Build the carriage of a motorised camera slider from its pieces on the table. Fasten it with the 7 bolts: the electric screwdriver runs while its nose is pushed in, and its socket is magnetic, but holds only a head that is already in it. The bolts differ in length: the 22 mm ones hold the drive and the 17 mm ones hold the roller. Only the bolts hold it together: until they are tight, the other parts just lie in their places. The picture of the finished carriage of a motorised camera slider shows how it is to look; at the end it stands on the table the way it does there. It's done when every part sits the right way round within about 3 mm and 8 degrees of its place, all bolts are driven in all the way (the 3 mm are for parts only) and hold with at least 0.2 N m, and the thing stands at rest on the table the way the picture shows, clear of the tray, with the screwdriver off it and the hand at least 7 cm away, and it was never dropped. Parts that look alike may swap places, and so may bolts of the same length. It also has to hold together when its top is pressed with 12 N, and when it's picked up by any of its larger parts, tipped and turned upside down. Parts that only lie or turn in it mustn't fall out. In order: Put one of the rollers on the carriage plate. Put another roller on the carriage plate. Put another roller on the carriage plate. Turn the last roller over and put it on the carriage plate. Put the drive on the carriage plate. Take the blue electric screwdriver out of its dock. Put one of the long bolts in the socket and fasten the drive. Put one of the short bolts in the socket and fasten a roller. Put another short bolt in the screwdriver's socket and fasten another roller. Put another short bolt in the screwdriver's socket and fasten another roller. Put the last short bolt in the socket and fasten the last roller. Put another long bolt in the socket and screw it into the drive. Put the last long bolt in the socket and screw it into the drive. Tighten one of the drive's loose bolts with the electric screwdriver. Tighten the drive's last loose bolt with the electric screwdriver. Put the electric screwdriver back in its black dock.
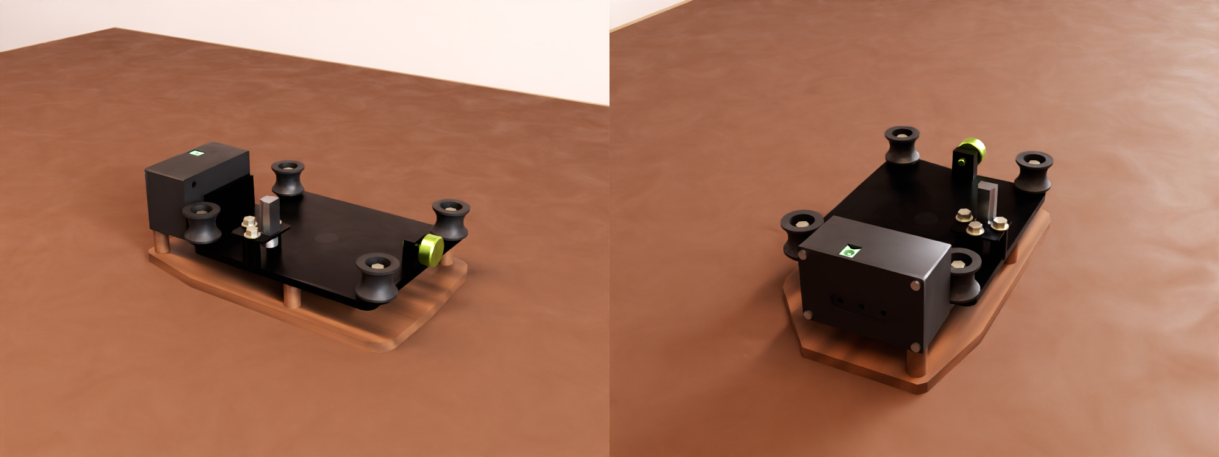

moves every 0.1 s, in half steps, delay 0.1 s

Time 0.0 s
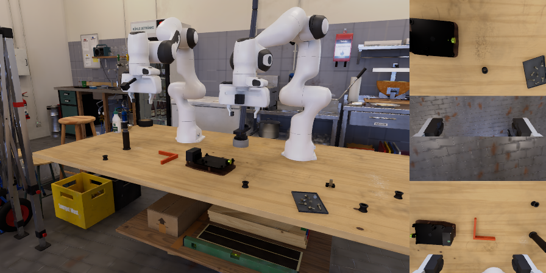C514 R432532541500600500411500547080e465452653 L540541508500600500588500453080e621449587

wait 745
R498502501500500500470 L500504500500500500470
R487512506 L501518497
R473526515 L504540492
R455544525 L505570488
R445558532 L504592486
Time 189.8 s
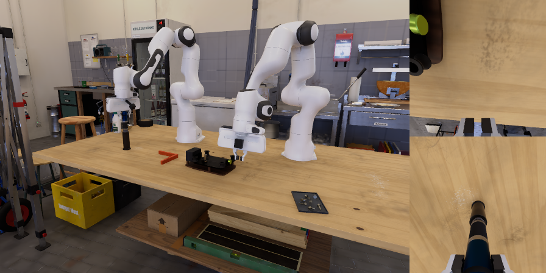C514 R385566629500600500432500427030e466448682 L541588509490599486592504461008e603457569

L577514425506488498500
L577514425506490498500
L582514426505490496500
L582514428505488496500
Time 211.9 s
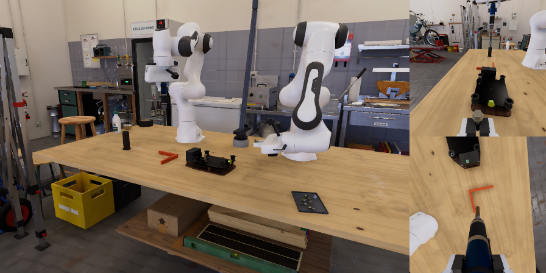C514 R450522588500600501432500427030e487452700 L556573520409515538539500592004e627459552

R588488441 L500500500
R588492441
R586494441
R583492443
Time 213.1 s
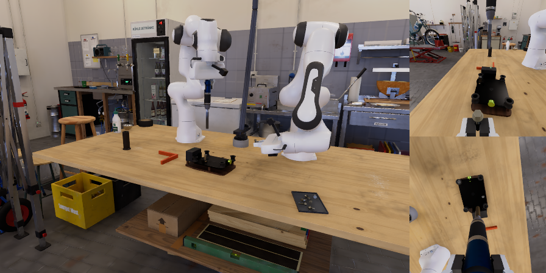C514 R508517550500600501432500427030e480449666 L556573520409515538539500592004e626459552

R589494443
R587492443
R584492442
R584492442
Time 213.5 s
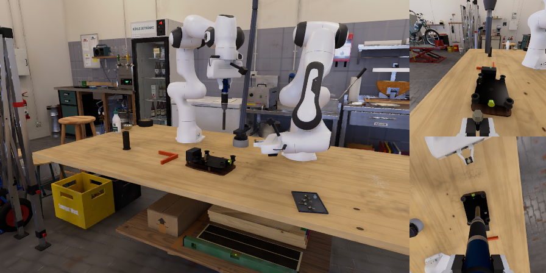C514 R526516538500600501432500427030e479453648 L556573520409515538539500592004e626459552

R587494443
R588494445
R582494449
R571494452
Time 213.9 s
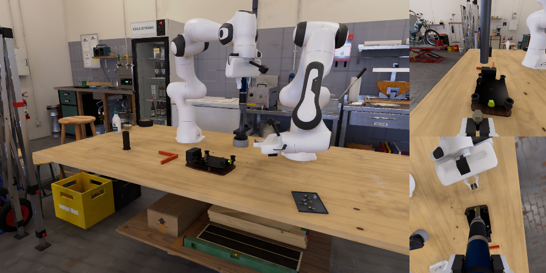C514 R542515528500600501432501427030e483464629 L556573520409515538539500592004e626459552

R551504467
R527516485
R509516495498500501500
L500500500
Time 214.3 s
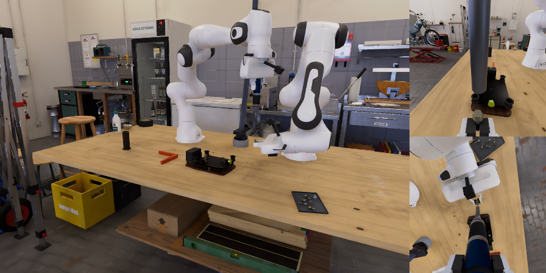C514 R555516520500600501432501427030e491475620 L556573520409515538539500592004e626459552

hold
hold
R500498500
R500498500
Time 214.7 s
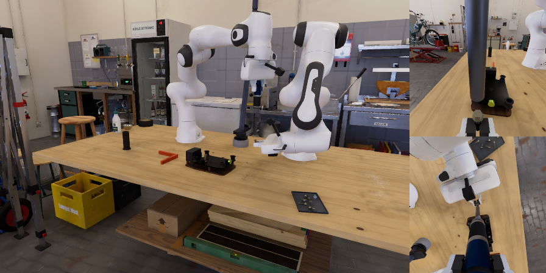C514 R556517520500600500432500426030e491475620 L556573520409515538539500592004e627459552

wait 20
R500506500
R503518501
R503526501
R503524501
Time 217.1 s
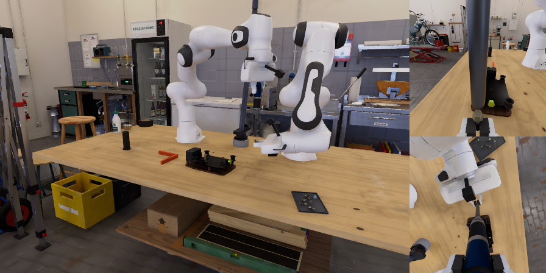C514 R556520520500600500432500427030e490475620 L556573520409515538539500592004e626459552

R500518500
R500512500
R500510500
R500510500
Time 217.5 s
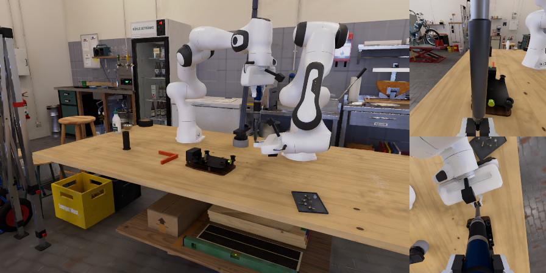C514 R556522520500600500432500426030e490474620 L556573520409515538539500592004e626459552

hold
R499510498
hold
hold
R500508500
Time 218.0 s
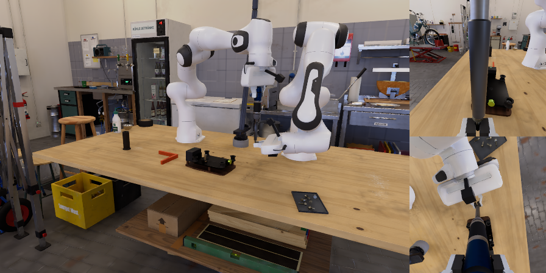C514 R556523520500600500432500426030e490474620 L556573520409515538539500592004e626459552

R500504500
hold
hold
hold
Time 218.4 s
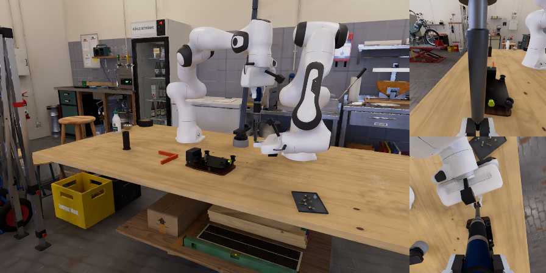C514 R556523520500600500432500427030e490474620 L556573520409515538539500592004e626459552

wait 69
L500498500500500500515
L500498500500500500512
hold
hold
R500490500 L506500498
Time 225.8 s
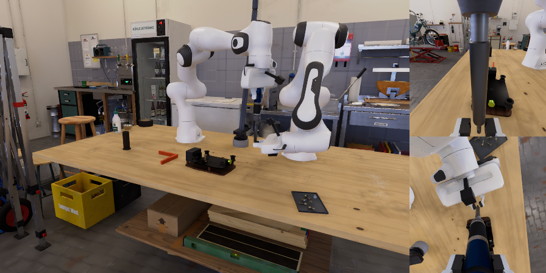C514 R556525520500600500432500427030e490475619 L556573520409515538539500592016e626459552

R496476501 L520498491
R483472507 L534498483494502502500
R454486521 L544500474476504503500
R427506534 L543506470456508506500
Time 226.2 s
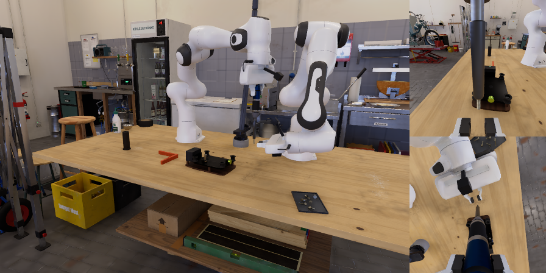C514 R554521521500600500432500426030e489473621 L560573518409516538539503592016e628459552

R413518542e446440561 L533508471442512508500
R409520545 L519512475437516507494
R407520544 L514512477435518508500
R409518545 L514514477435520508500
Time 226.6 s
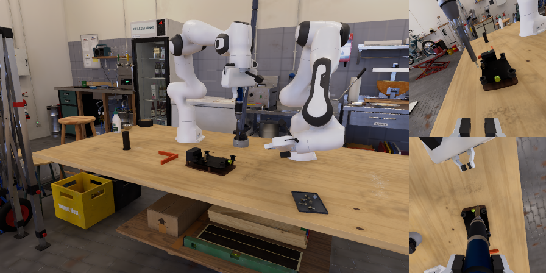C514 R536525529500600500432500426030e479462632 L567575512411527538546543578015e629458553

R410520547 L514514477435522506500
R410520547 L514514477437522505500
R409522545 L516512478437526505500
R411524543 L518512478439528505500
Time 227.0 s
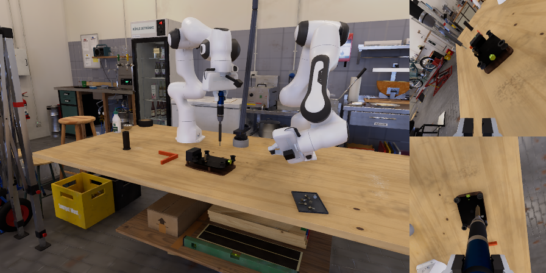C514 R519529538501600500432500426030e476453648 L569577507415539536552572546010e629458554

R415528542 L516512476439530505500
R430534537 L516514476440530504500
R457544522 L516514476440534504500
R482548510 L516512476442536503500
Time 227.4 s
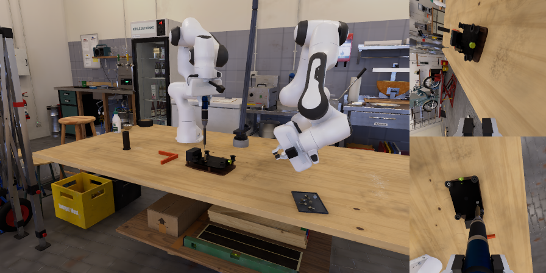C514 R502535546501600500432500426030e478450659 L573580502421551534554584498010e628457555

R497542503 L516514476444538503500
R500528500 L516514476446538502500
R500512500 L516514476446540502500
L514514477448544502500
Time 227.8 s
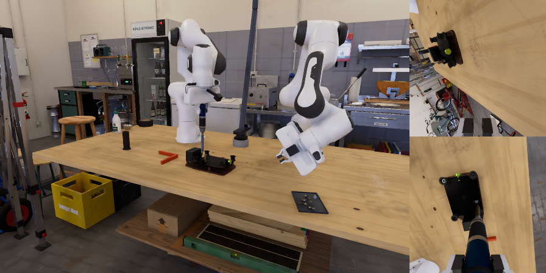C514 R500544547500600500432500427030e477450657 L577583496430564530542572445010e628457555

L514514477450546501500
L516514478450546501500
L517512476452548500500
L517512476453548498500
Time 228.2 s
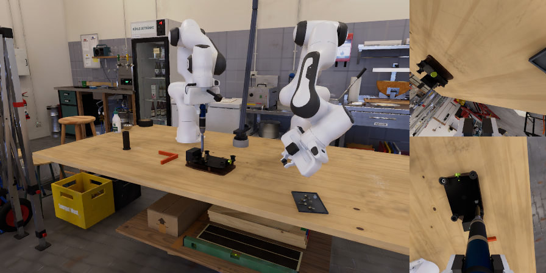C514 R500544547500600500432500427030e477450657 L580585492437573527520548415010e627458554

L517512474455550497500
L517514476457552497500
L517514476459554496500
L516514478461554496500
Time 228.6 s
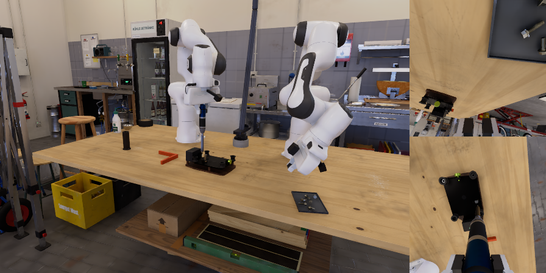C514 R500544547500600500432500427030e477450657 L584588487449583522480513403010e627458553

L517514476461556496500
L517514476463556495500
L517514476467558494500
L516512476468560493500
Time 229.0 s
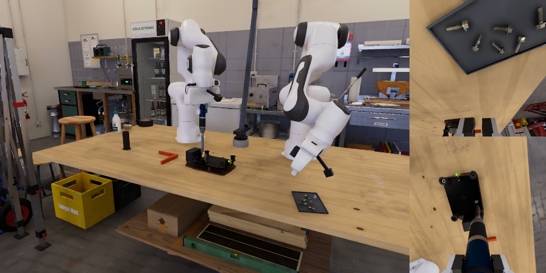C514 R500544547500600500432500427030e477450657 L587591482460590517441489420010e627460551

L517512476470560493500
L517510474472560492500
L517512476474560491500
L516512476474562489500
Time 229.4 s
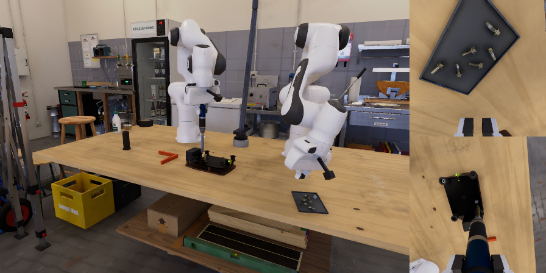C514 R500544547500600500432500427030e477450657 L591594477472595513412480457010e627461549

L516512476476562489500
L516514476479564488500
L518516478483564486500
L517514476483564486500
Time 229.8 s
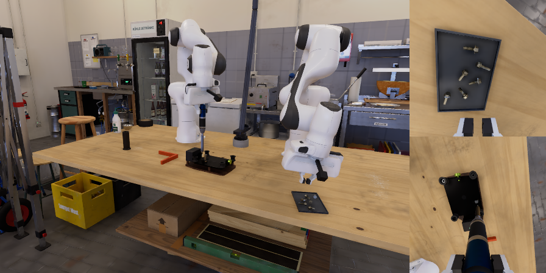C514 R500544547500600500432500427030e477450657 L595596472485599507401485506010e627463546

L516512476485562486500
L516514478489558487500
L513522481492550488500
L512530486495534491500
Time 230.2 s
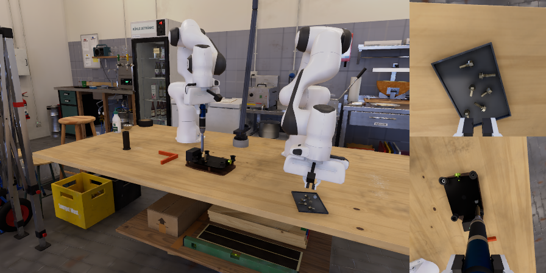C514 R500544547500600500432500427030e477450657 L598599467497600502413496550010e626466543

L505534494496516495500
L504528499497504499500
L503516501
hold
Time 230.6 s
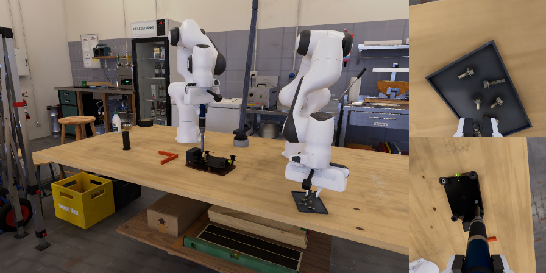C514 R500544547500600500432500427030e477450657 L600606466500600500420500560010e626470538

hold
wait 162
R500502500 L497506499
R500506500 L497514499
R502510499 L498520501
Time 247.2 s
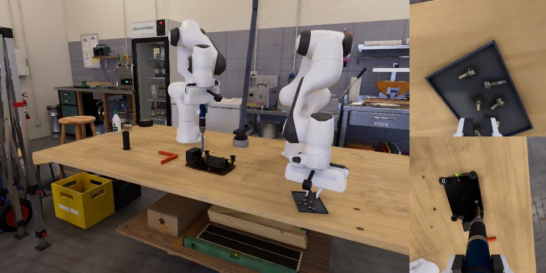C514 R499545547500600500432500427030e477450657 L599606466500600500420500559010e626470538

R502510499 L500520500
R501508502 L500518500
R501506502 L500512500
R500504500 L500508500
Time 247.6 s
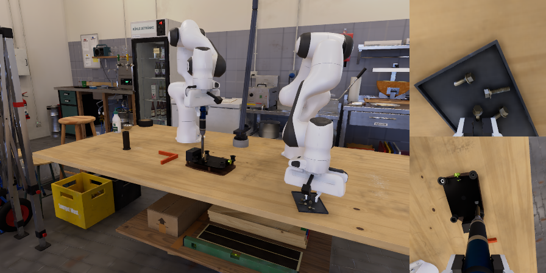C514 R500547547500600500432500427030e476451655 L599610466500600500419500559010e625473535

R502506499
R502504499 L500502500
R501504502 L500502500
hold
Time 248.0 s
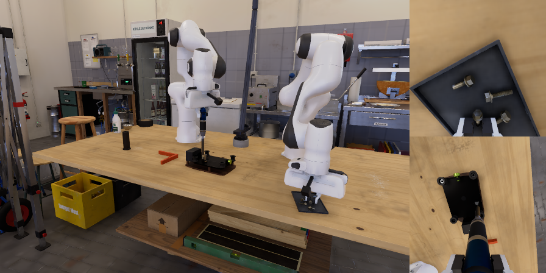C514 R500548547500600500432500427030e476451655 L599611466500600500420500559010e625473535

hold
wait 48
R500500500
R500504500
R500508500
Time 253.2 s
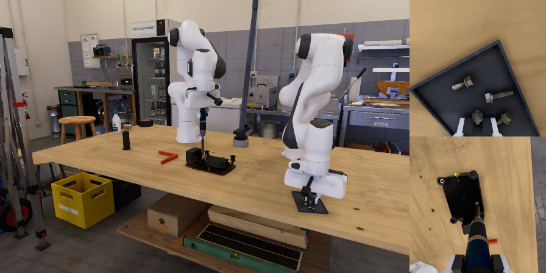C514 R500549547500600500432500427030e476451655 L599611466500600500420500559010e625473535

R502508499
R502506499
R500504500
R499504498
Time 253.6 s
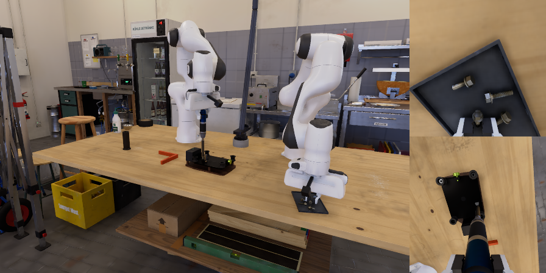C514 R500551547500600500432500427030e476451654 L599611466500600500420500559010e625473535

hold
R498500501
hold
R500500500
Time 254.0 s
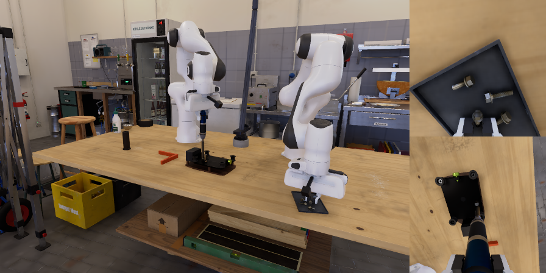C514 R500551547500600500432500427030e475451653 L599611466500600500420500559010e625473535

R500500500
R500500500
R500500500
hold
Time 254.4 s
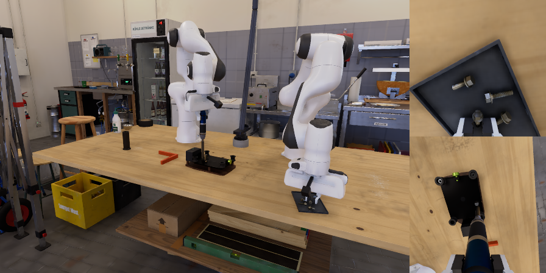C514 R500552547500600500432500427030e475451653 L599611466500600500420500559010e625473535

hold
hold
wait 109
L500500500500500500490
hold
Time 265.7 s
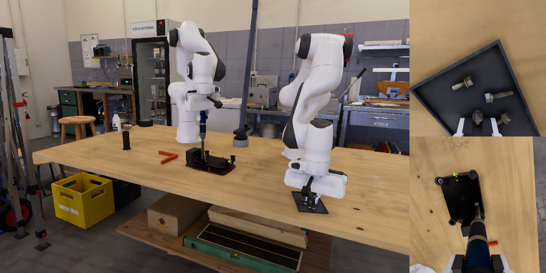C514 R500552547500600500432500427030e475451653 L599611466500600500420500559010e625473535

hold
hold
L500498500
R500502500 L501484502
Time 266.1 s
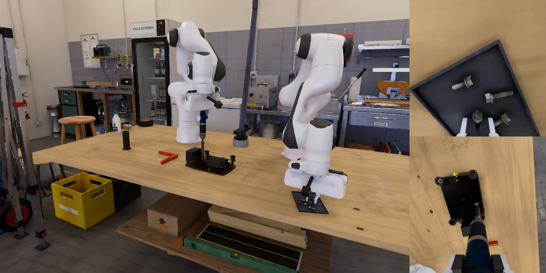C514 R500552547500600500432500427030e475451653 L599611466500600500420500559004e625473535

R500506500 L501466502500498500500
R500508500 L497448505501488504500
R498510501 L493440511504472507500
L488452516508454512500
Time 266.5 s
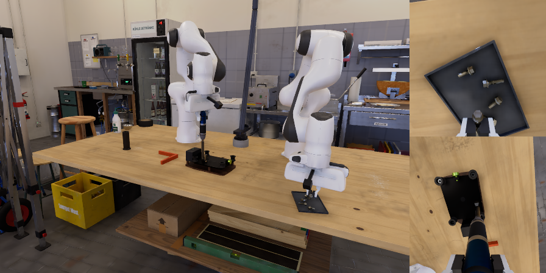C514 R500552547500600500432500427030e475451653 L599604467498600500416499554004e626469538

L483472520512442513500e499480523
L484486524515434514500
R501508502 L481486525517434514500
L484488524519434513500
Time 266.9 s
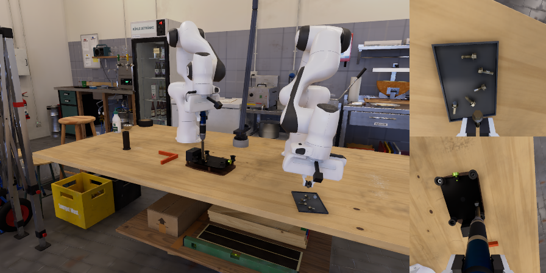C514 R500552547500600500432500427030e475451653 L596598470489599505403488519004e627465544

L484488522521436512500
R500506500 L484488524522436510500
L484484524522436510500
L483486526526436509500
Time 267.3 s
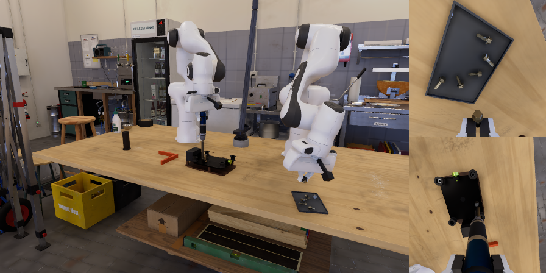C514 R500553547500600500432500427030e475451653 L592595476475596511409481463004e627462547

R501508502 L484486524528438508500
L484486524530440507500
L484486524532440507500
L484486524533440506500
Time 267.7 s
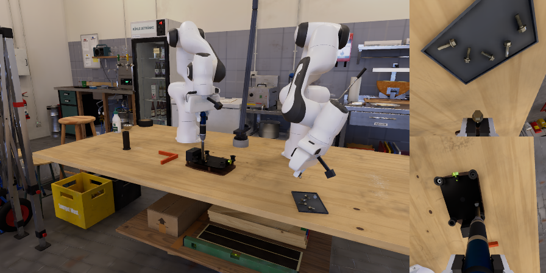C514 R500553547500600500432500427030e475451653 L588592481463592515437488423004e627460550

L484486524535442506500
L483484524537442505500
L481486525539444504500
L483484524541446504500
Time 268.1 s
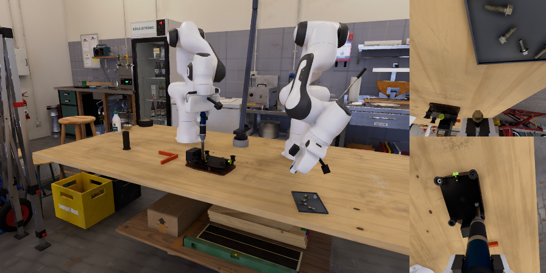C514 R500553547500600500432500426030e475451653 L585589486452585520477510403004e627459553

L485486526545446503500
L485484526545446503500
L483486526546448500500
L483486524548452500500
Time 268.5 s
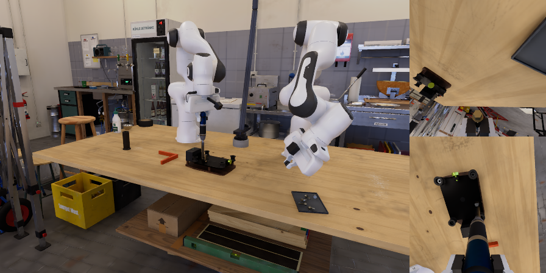C514 R500553547500600500432500427030e475451653 L582586490442578524511537408004e628458555

L483486524550454499500
L484486522550454499500
L486486521552454498500
L486488521554456498500
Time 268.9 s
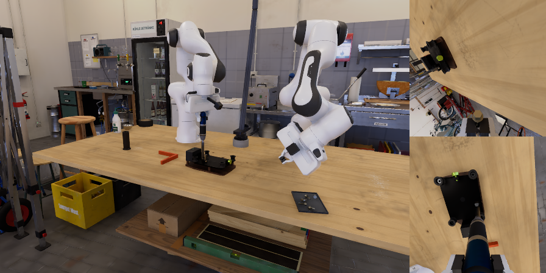C514 R500553547500600500432500427030e475451653 L578583496432568529543568441004e628457556

L486486521554458498500
L484484524556460497500
L485484526558462497500
L483486526560464496500
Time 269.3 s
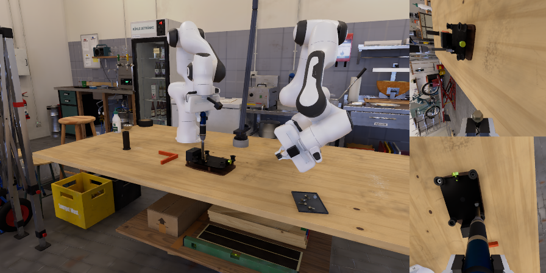C514 R500553547500600500432500427030e475451653 L575580501424557532556582489004e628457557

L484486524560466496500
L484486524561470493500
L484484524561472493500
L483486524563472495500
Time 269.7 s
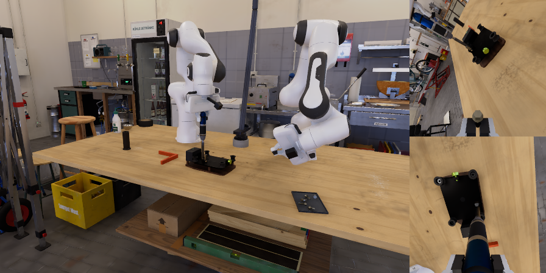C514 R500553547500600500432500427030e475451653 L571577506418545535556573539004e628456557

L483486524563474495500
L484486524565476494500
L484484524565478492500
L484484524567480492500
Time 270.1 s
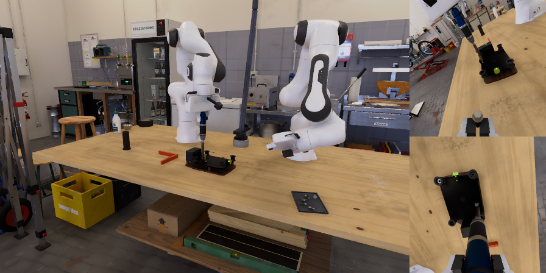C514 R500553547500600500432500427030e475451653 L568574511413532537548542577004e628457556

L483486524565484492500
L470492526551488495500
L455500529533494498500
L451506526515498500500
